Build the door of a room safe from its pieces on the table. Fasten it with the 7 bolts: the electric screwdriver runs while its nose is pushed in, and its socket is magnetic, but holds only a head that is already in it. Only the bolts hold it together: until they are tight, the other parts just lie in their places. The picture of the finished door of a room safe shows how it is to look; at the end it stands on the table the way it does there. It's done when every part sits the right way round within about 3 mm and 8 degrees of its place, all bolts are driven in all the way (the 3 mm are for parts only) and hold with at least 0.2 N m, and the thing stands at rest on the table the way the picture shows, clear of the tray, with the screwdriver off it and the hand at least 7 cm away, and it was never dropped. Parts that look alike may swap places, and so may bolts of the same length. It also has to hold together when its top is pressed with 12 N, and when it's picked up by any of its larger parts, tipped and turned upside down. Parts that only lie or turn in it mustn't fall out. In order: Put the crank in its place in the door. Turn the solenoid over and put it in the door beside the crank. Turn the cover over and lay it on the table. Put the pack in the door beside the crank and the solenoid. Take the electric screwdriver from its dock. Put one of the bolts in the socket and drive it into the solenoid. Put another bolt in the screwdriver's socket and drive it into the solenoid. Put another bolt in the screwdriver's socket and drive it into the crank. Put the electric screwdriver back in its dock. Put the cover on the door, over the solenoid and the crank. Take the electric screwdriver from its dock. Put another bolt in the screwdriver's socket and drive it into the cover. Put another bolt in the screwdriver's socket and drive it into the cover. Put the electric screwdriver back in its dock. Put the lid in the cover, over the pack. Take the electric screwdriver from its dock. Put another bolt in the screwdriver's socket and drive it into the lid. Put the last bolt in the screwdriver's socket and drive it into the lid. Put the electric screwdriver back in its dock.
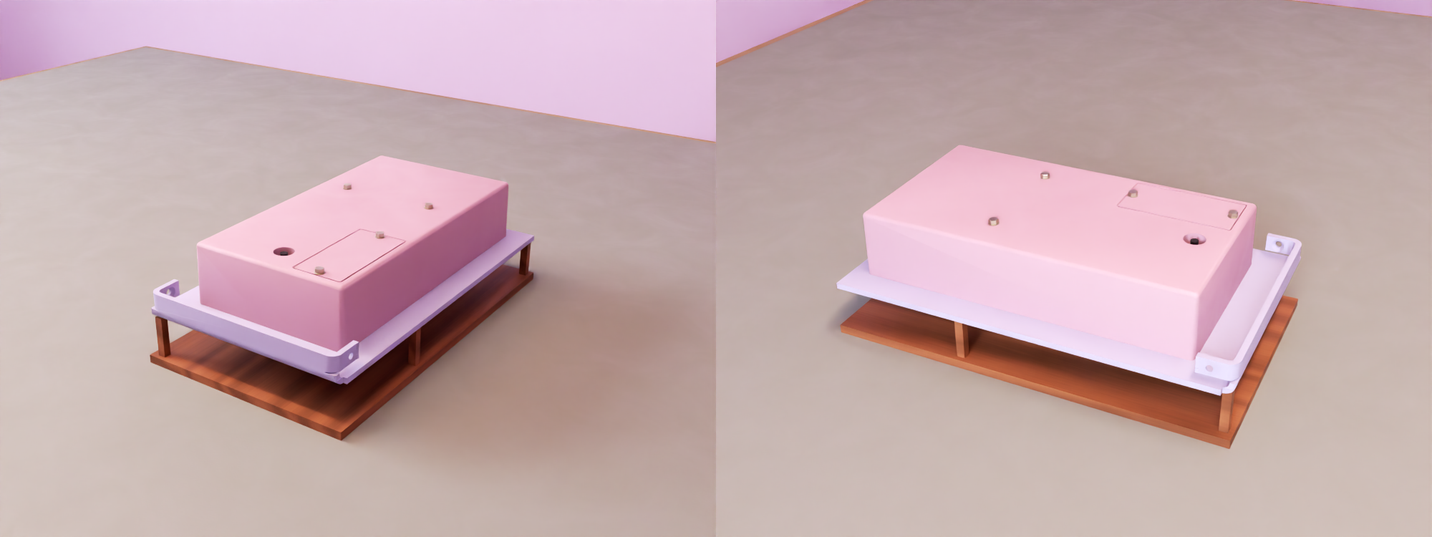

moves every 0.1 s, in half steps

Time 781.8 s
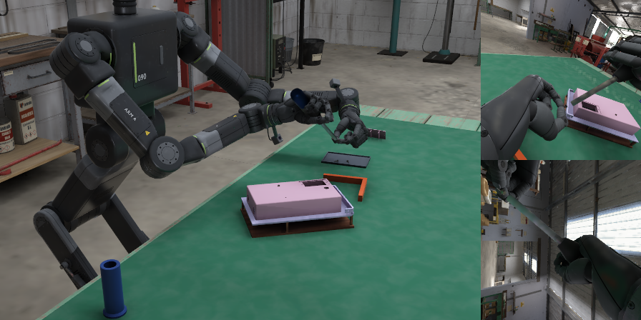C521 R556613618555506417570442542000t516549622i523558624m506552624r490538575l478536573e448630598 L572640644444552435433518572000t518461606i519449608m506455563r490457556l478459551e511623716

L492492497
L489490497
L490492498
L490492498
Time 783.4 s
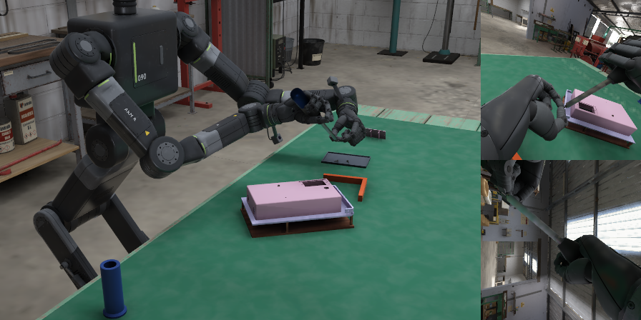C521 R556613618555507417570442542000t516549622i523558624m506552624r490538575l478536573e448630598 L570638644444552435433518572000t518461606i519449608m506455563r490457556l478459551e510625718

hold
L496496498
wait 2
L494494497
L490492496
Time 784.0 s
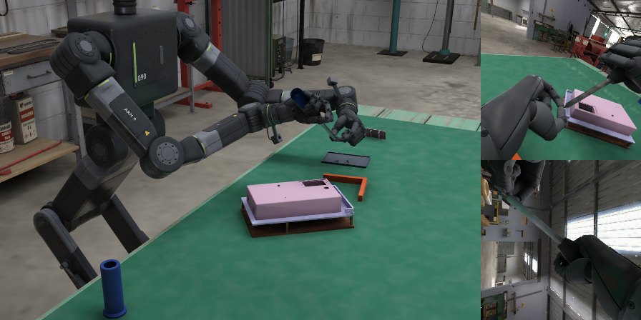C521 R556613618555507417570442542000t516549622i523558624m506552624r490538575l478536573e448630598 L570638644444552435433518572000t518461606i519449608m506455563r490457556l478459551e510625718

L489490494
L489488494
L489488494
L489488494
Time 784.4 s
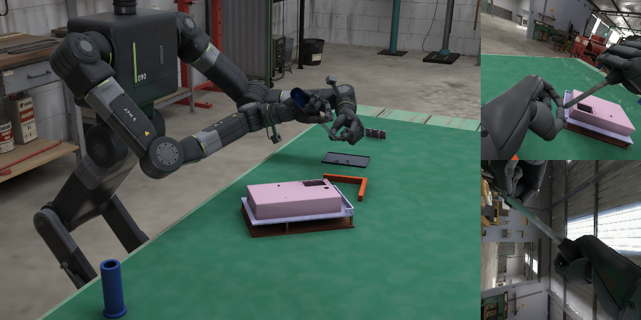C521 R555612618556507417570442542000t516549622i523558624m506552624r490538575l478536573e448630598 L568637643444552435433518572000t516461606i519449608m506455563r490457556l478459551e509625718

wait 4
Lt505485490
hold
L492492494
hold
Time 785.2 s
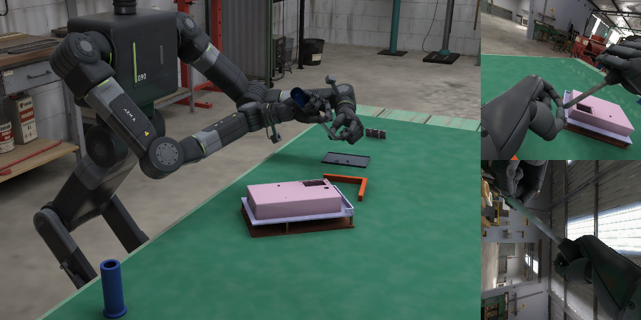C521 R555612618556508418570442542000t516549622i523558624m506552624r490538575l478536573e448630598 L568637643444552435433518572000t516461606i519449608m506455563r490457556l478459551e509625718

L490490493
hold
hold
L492492494
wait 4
L492492494499500501500
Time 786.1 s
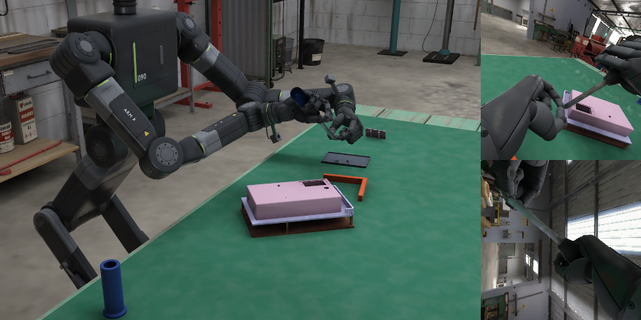C521 R555612617556508418570442542000t516549622i523558624m506552624r490538575l478536573e448630597 L568636643444552435433518572000t516461606i519449608m506455563r490457556l478459551e509626718

L492492494501496504500
L492492494503494509500
L492492494504492510500
L492490494504492510500
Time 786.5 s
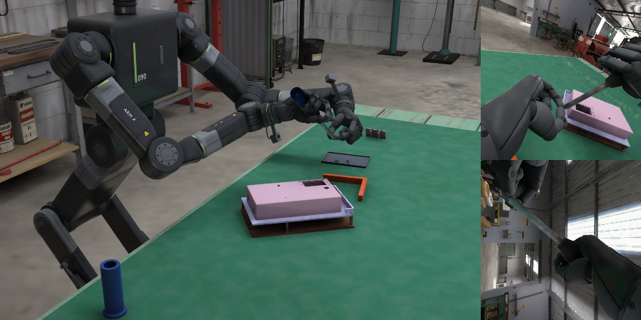C521 R555612617556508418570442542000t516549622i523558624m506552624r490538575l478536573e448630597 L568636643444550434430513570000t516461606i519449608m506455563r490457556l478459551e508626719

L492492494503492509500
L492492494503492509500
L492492494501494507500t503489494
L492492494503496506500
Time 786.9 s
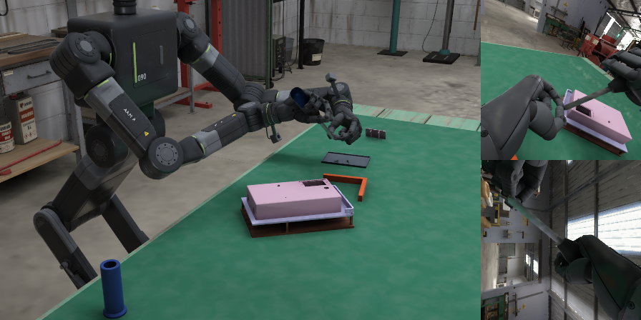C521 R555612617556508418570442542000t516549622i523558624m506552624r490538575l478536573e448630597 L567636643445549432425508566000t516459605i519449609m506455563r490457556l478459551e507627721

hold
L492492494500498500500t503488494i503514490
Lt504488493i504514489
Lt504487493
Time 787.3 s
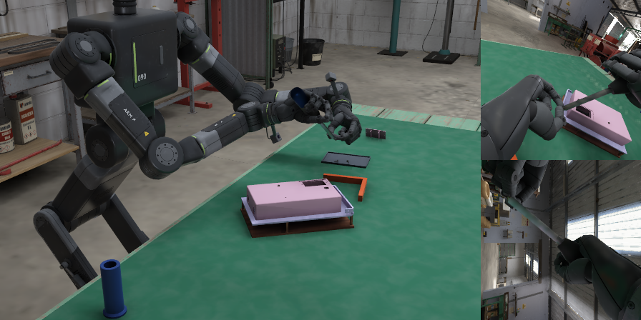C521 R555612617556508418570442542000t516549622i523558624m506552624r490538575l478536573e448630597 L567636643445548432424506565000t515458605i519449609m506455563r490457556l478459551e507627721

Li503515489
hold
hold
Lt504487492
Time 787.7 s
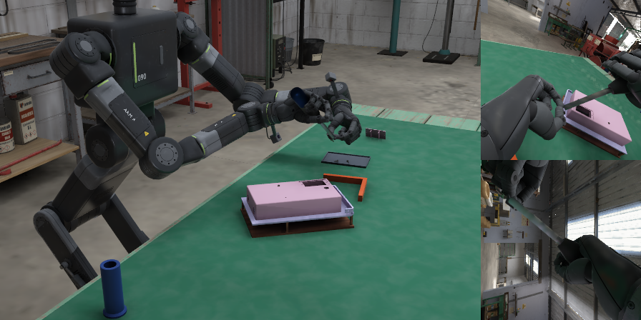C521 R555612617556508418570442542000t516549622i523558624m506552624r490538575l478536573e448630597 L567636643445548432424506565000t515458605i520450607m506455563r490457556l478459551e507627721

L493496496t504491495i502508494
L494500497i502509494m500500501r500500501
L497502500t503493496i501506495m500500502r500501502l500500501
L500502500t503497499i501501498m500500504r500501504l501501504
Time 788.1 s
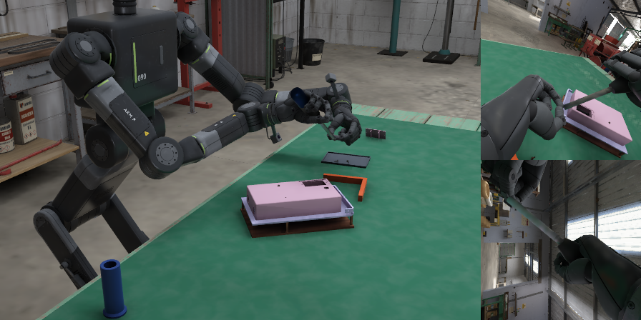C521 R555612618556508418570442542000t516549622i523558624m506552624r490538575l478536573e448630598 L567637643445548432424506565000t515458605i520450607m506455564r490457557l478459552e507628721

Lt502506501i499492500m500500508r500502508l500501505
Lt501508501i497490501m500500506l500501504
Lm500500506r500500504
Li498494501m500501504r500500502l500500502
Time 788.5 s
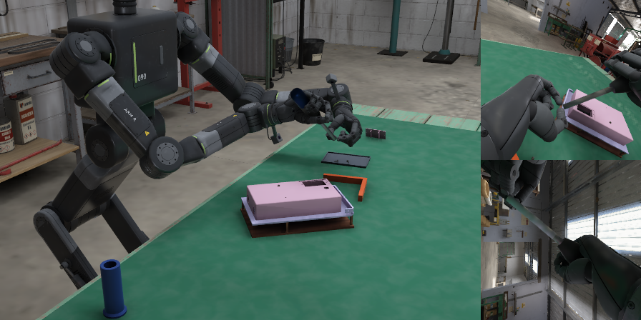C521 R556613618556507417570442542000t516549622i523558624m506552624r490538575l478536573e448630598 L568637643445548432424507565001t517464606i519441608m506456571r490459565l478460556e507627721

Li499499500
R497496500500502500500
Ll501500501
hold
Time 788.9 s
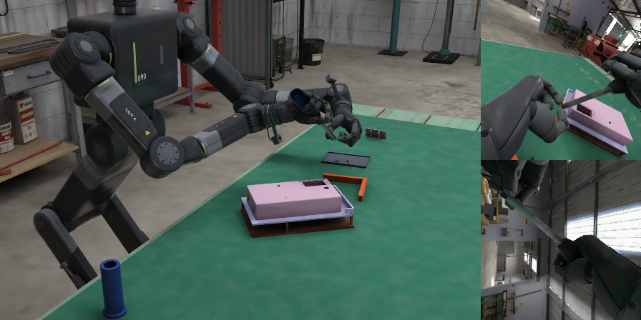C521 R556613618555506416570443542000t516549622i523558624m506552624r490538575l478536573e448630599 L568637643445548432424507565002t517466606i518440608m507457574r490459566l478460558e507627721

hold
Ll500501501
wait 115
R494494497 L499496501
R489486494e503492480 L505496509
R476478490501496501500e499490459 L514494517503500500500t500502500i500498500
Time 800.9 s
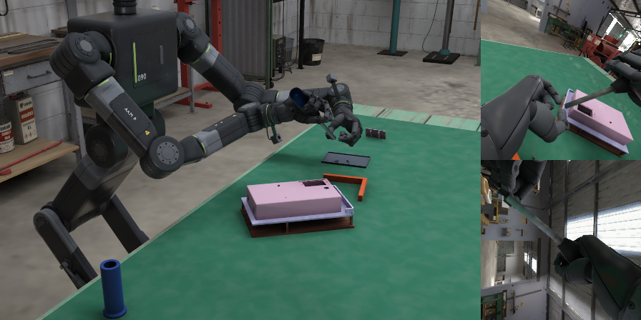C521 R555612617555506417570442542000t516549622i523558624m506552624r490538575l478536573e448630597 L569637644445548432424507565003t518466606i518440608m507457574r490459566l478461559e507627721

R452466485501486501500 L519496526511496495500
R425462483503474500500 L518502530524490488500
R397470488501462499500e419514398 L505516531541484480500
R381482495500452500500 L494528528554478473500
